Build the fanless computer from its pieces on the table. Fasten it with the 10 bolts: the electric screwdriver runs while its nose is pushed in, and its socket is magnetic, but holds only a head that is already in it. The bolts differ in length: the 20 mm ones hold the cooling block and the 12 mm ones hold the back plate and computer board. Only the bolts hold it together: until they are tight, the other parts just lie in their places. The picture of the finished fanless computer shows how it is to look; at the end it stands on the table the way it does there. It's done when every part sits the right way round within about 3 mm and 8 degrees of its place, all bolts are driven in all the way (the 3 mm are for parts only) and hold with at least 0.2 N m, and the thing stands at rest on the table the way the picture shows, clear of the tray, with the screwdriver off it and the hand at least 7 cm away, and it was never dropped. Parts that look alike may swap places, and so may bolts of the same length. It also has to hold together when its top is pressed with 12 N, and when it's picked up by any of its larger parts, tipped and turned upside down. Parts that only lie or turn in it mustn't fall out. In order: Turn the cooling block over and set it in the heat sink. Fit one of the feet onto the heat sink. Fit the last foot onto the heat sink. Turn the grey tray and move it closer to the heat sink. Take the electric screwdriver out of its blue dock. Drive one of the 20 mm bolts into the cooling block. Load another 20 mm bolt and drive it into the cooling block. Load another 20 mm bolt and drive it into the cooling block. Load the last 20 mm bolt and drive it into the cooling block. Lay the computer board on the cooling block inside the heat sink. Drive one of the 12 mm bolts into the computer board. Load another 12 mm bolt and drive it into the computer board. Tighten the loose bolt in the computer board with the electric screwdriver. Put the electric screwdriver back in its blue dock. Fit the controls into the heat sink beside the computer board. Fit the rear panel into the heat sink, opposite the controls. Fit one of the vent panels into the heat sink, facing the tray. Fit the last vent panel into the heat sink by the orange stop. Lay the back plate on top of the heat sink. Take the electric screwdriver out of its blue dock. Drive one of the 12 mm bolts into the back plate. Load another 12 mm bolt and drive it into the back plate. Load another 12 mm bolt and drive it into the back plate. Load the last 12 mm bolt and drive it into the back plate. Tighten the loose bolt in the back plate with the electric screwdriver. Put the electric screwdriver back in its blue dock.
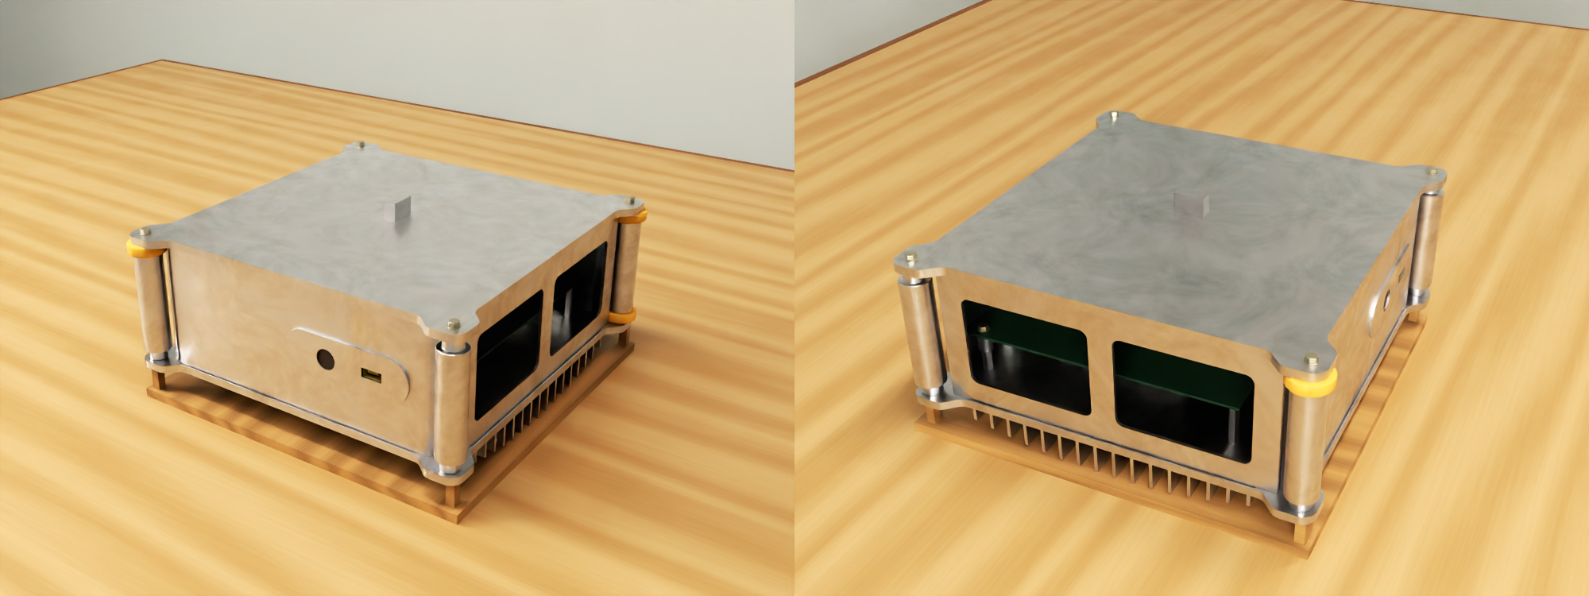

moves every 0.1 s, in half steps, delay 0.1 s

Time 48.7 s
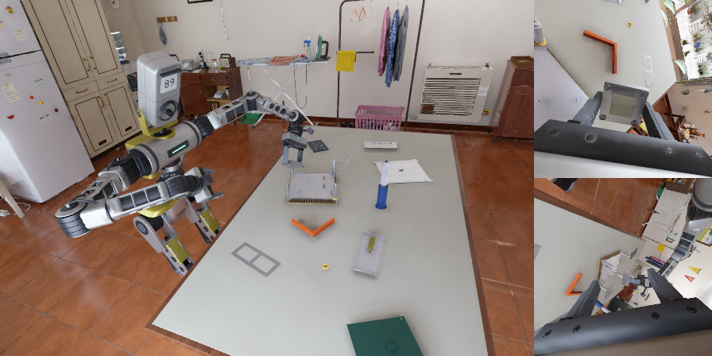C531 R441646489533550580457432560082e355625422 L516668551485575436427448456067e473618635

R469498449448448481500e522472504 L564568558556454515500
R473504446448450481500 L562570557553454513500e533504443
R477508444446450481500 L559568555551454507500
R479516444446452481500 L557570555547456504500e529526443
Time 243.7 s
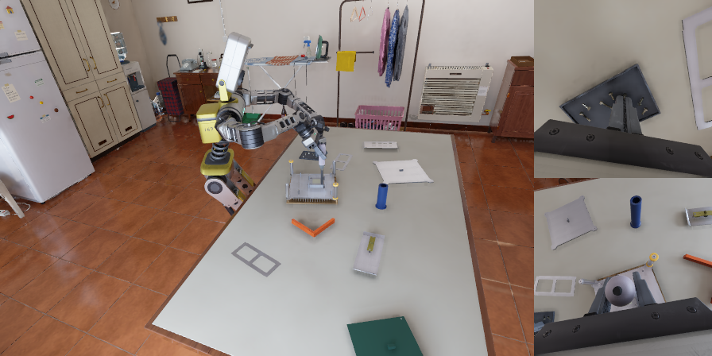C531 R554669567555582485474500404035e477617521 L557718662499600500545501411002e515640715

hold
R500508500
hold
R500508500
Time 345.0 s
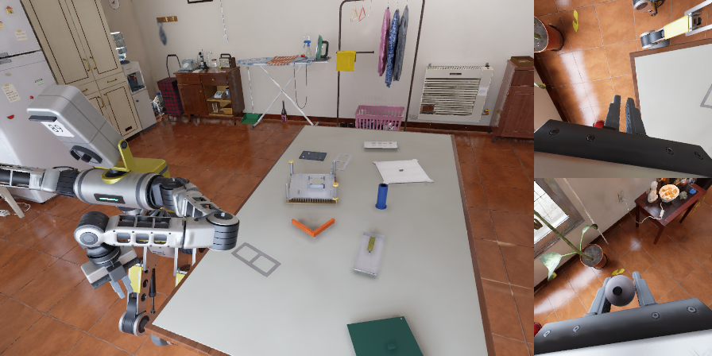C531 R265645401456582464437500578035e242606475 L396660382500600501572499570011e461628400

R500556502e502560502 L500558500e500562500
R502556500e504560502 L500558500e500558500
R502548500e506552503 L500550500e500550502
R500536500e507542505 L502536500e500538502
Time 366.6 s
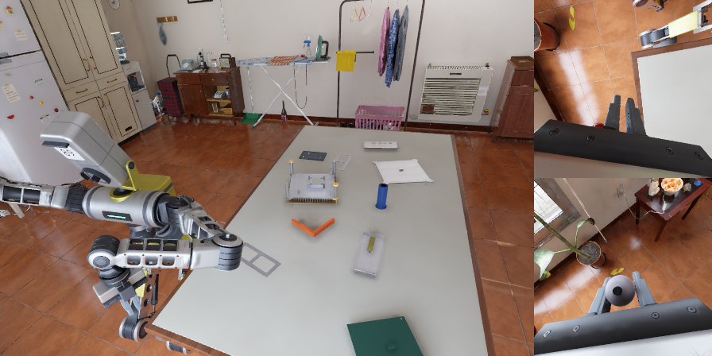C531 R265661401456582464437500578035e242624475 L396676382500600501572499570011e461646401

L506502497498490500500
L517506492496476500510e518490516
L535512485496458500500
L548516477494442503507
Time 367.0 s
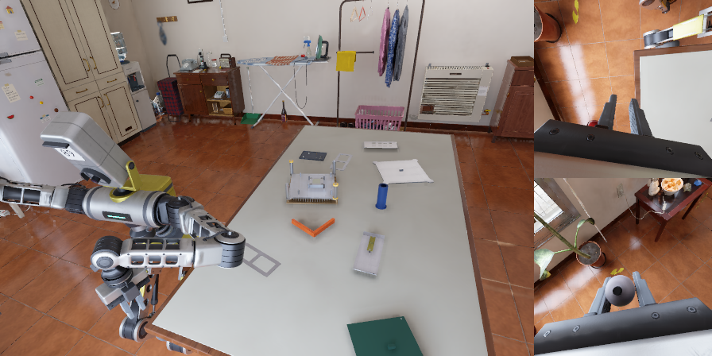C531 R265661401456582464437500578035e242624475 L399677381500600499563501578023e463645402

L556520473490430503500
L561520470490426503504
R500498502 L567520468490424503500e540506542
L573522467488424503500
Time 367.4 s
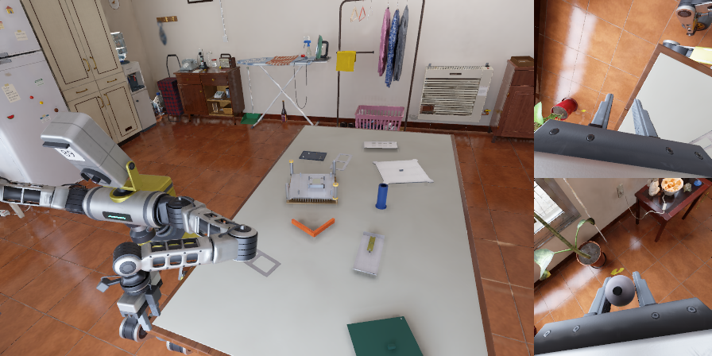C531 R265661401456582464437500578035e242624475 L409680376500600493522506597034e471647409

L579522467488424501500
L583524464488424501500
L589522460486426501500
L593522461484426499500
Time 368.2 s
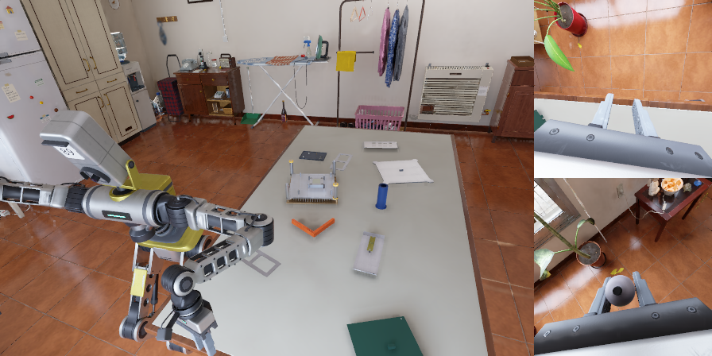C531 R265661401456582464437500578035e242623475 L449691359516597480419525553034e483651426

L599518461482436496500
L597518459480438496500
L599518459479438494500
L601516462479438492500
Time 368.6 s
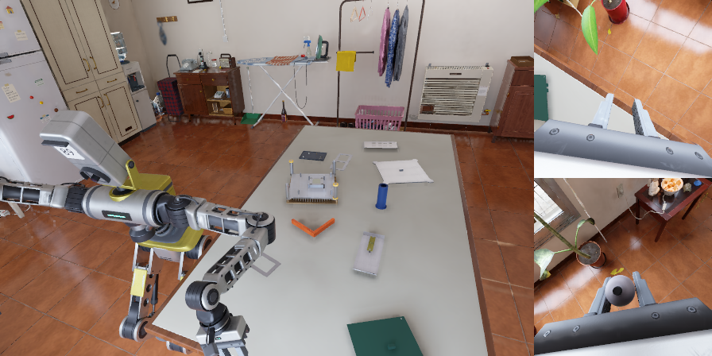C531 R265661401456582464437500578035e242623475 L471695351529593477405531506034e484652429

L601514466479440492500
L602512472475440490500
L603510482475442488500
L604510492475444488500
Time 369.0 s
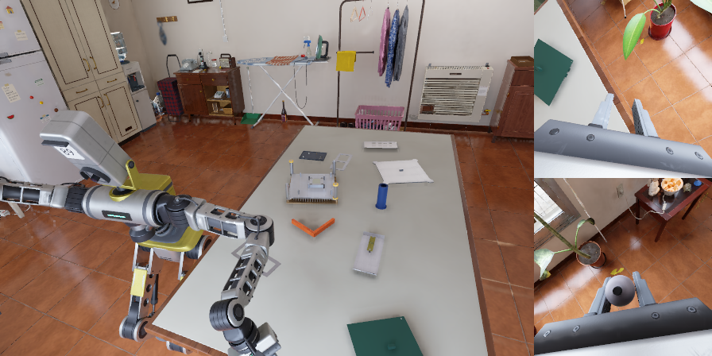C531 R265661401456582464437500578035e242623475 L493698344545587480416534458034e483653426

L605508504475446486500
L606506514477450486500
L605502524474452484500
L603502531474454482500
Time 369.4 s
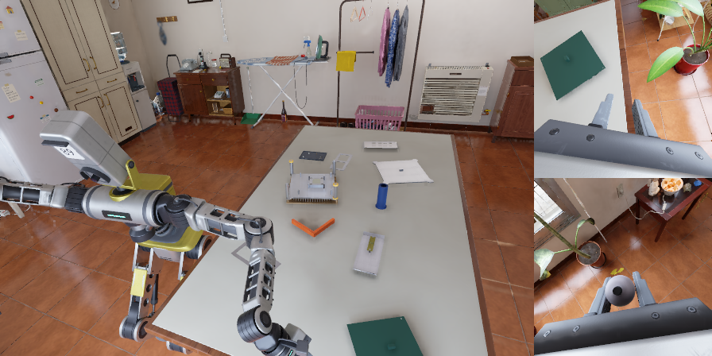C531 R265661401456582464437500578035e242623475 L517699346560579486443530423034e482654425

L600500539474456482500
L597496547476458482500
L594492556476460482500
L588490558476464482500
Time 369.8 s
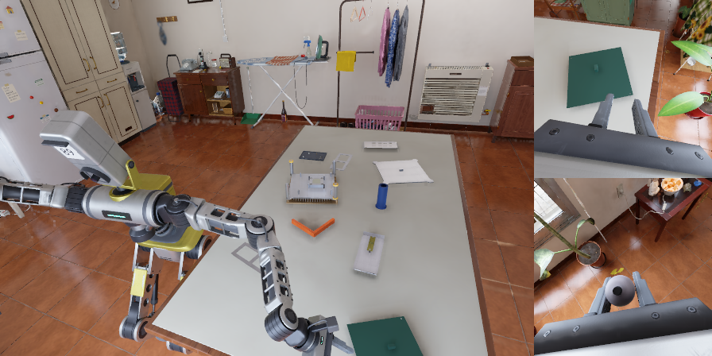C531 R265661401456582464437500578035e242623475 L538699355574568495476520405034e483655428

L584490558478466482500
L582490557478468480500
L564492544482476484500
L543494530487484489500
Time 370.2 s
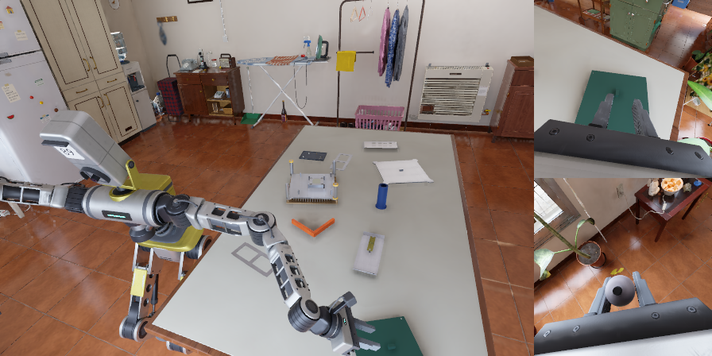C531 R265661401456582464437500578035e242623475 L556697368582557505502505400034e485654431

L522498516493492495500
L507500507
hold
L500500500500500500500
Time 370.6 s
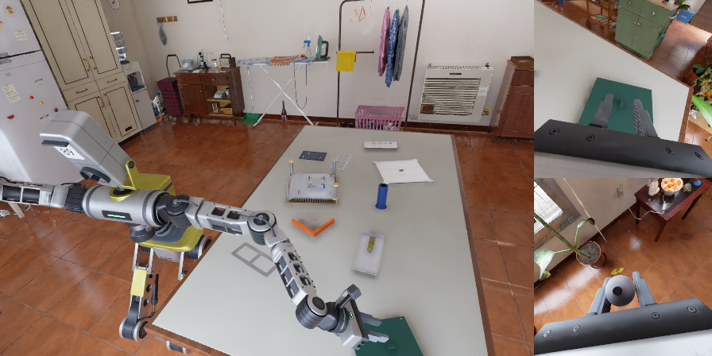C531 R265661401456582464437500578035e242623475 L560696371584554506508500400034e485654432

hold
hold
hold
hold
hold
hold
hold
hold
hold
hold
hold
hold
hold
hold
L500500500
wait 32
L508508499
L520520498
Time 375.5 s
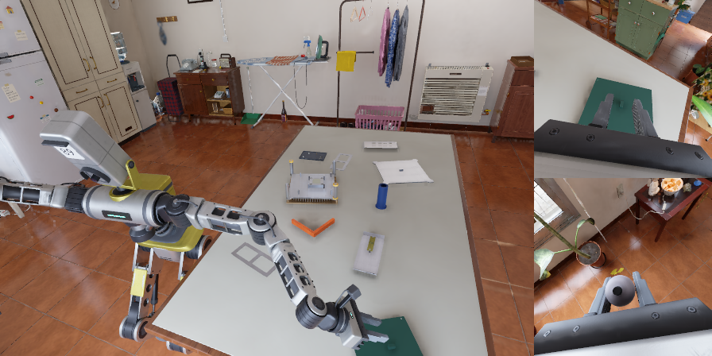C531 R265661401456582464437500578035e242623475 L560696371584554506508500400034e485654432

L530532495
L534536495500502500500
L530532497
L524528500
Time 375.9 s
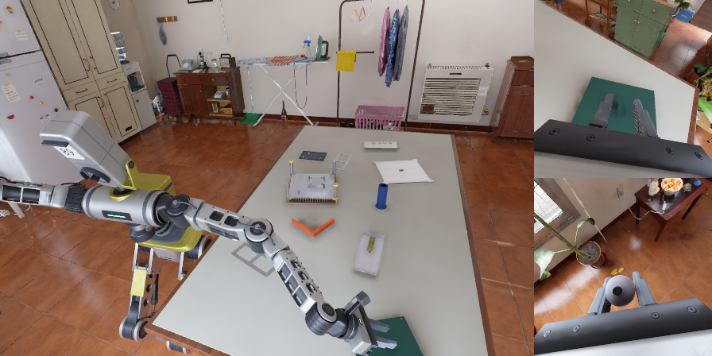C531 R265661401456582464437500578035e242623475 L567703370584554506507500400034e483657427

L514526499
L504526500
L500524500
L498520500
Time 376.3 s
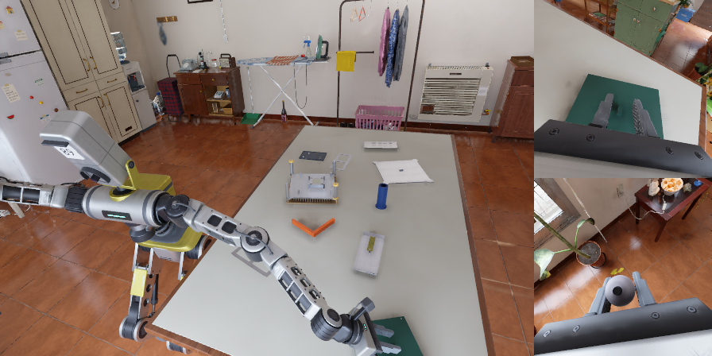C531 R265661401456582464437500578035e242623475 L569709370584554506507500400034e480661422

L498516500
L500510500
L502508500
L502508500
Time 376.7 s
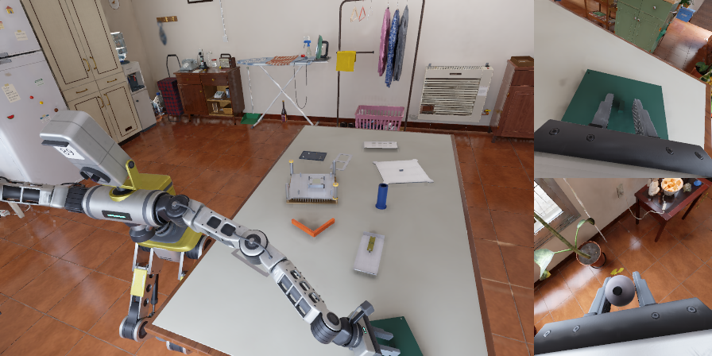C531 R265661401456582464437500578035e242623475 L569712370584554506507500400034e479663420

L500506500
hold
L500500502
L500500502500500500466
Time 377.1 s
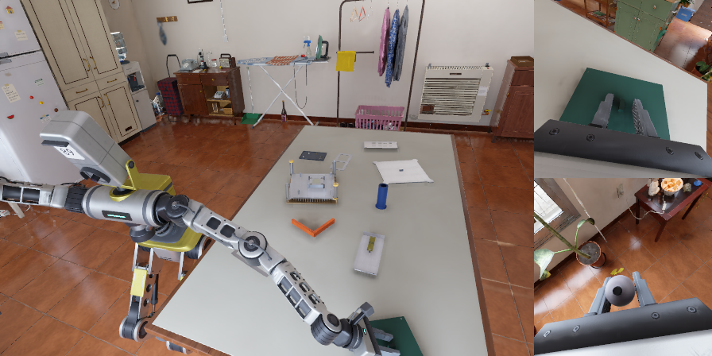C531 R265661401456582464437500578035e242623475 L569713370584554506507500400034e478664420

hold
hold
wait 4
L500490500
L498478500
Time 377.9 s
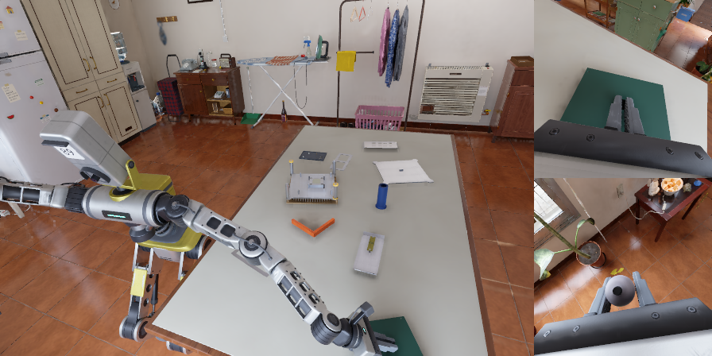C531 R265661401456582464437500578035e242623475 L569713370584554506507500400007e478664420

L494466503
L490460505
L488464505
L488472505
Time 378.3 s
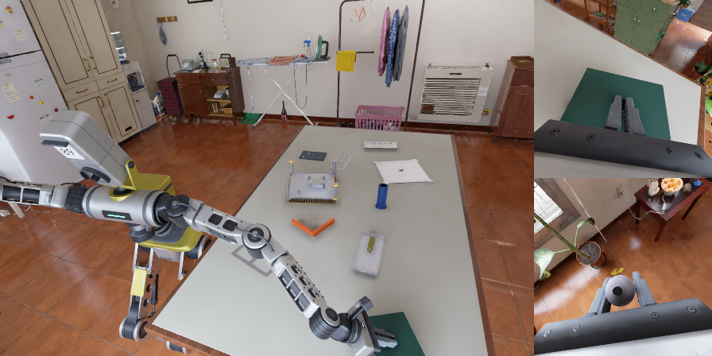C531 R265661401456582464437500578035e242623475 L568706370584554506507500400007e481659425

L494484505
L498494502
L500498500500500498500
hold
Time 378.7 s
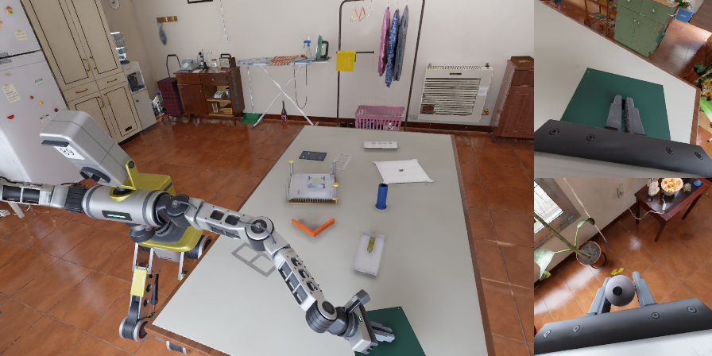C531 R265661401456582464437500578035e242623475 L566702371584554506507500400007e483657428

hold
hold
hold
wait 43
R500488500 L500490502e500488500
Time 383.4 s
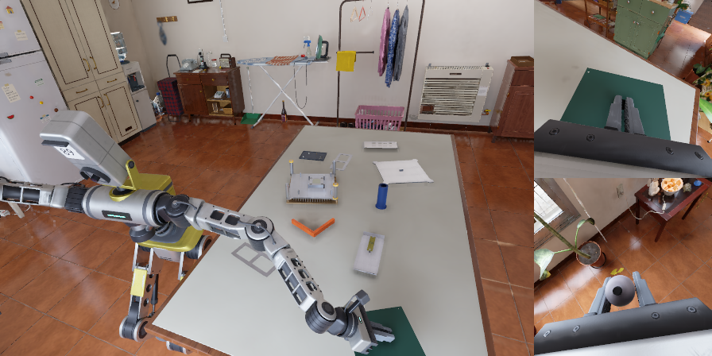C531 R265661401456582464437500578035e242623475 L566702371584553506507500400007e483657428

R500472500e500474500 L500474502e500472500
R500458500e500460500 L500458502e500458500
R500448502e500448500 L500448498e500448498
R502440502e500440500 L500442500e500440498
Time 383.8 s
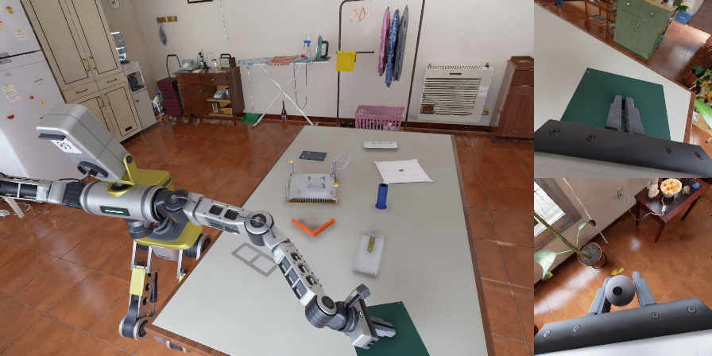C531 R265655401456582464437500578035e242618475 L566696371585553506507500400007e484652428

R502440500e498438498 L500442500e500440500
R500444500e496442498 L500446500e500446500
R500452500e494450497 L500454500e498454498
R500468500e494464497 L500468500
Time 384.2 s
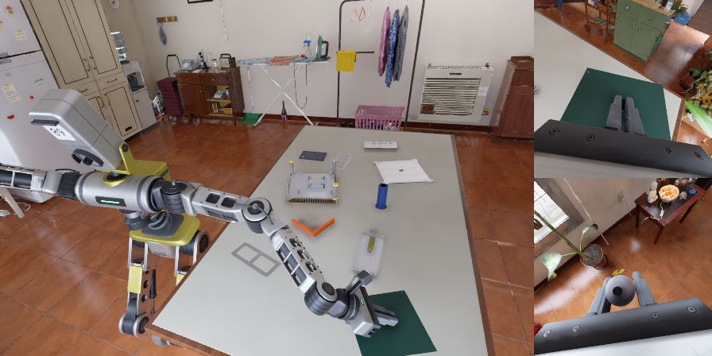C531 R265642401456582464437500578035e243606475 L566684371584553506507500400007e484639428

R500484500 L500484500e498484500
Re496494498
R500498502 Le500506502
Re500494500
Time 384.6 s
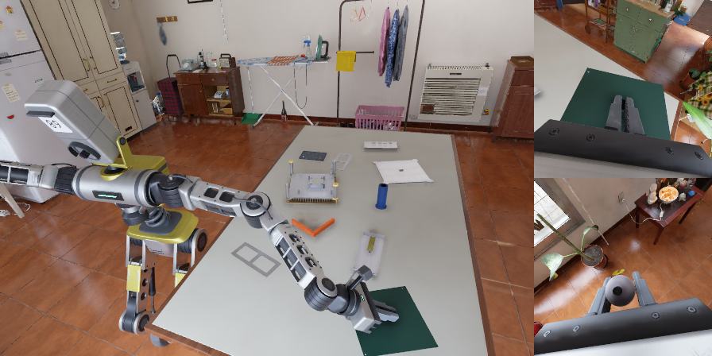C531 R265639401456582464437500578035e242602475 L566680371584553506507500400007e483634428

Le500508504
Re500492500
Le500506502
hold
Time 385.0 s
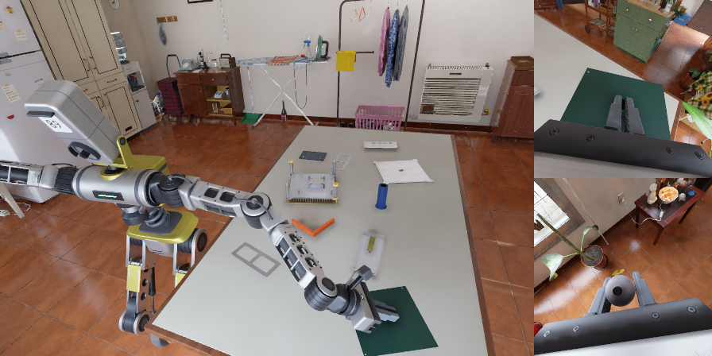C531 R265639401456582464437500578035e242602475 L566680371585553506507500400007e483634428

hold
hold
hold
hold
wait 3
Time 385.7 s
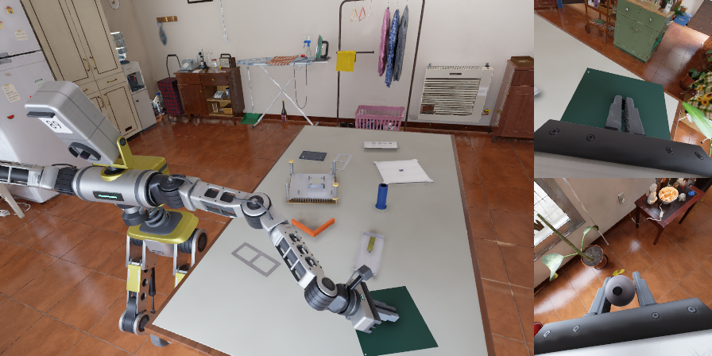C531 R265639401456582464437500578035e242602475 L566681371584553506507500400007e483635428

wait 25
L498500500502500502500
L482498502511506505500
L460494504523516508500
L432488508537526513500
L410484508548534518500
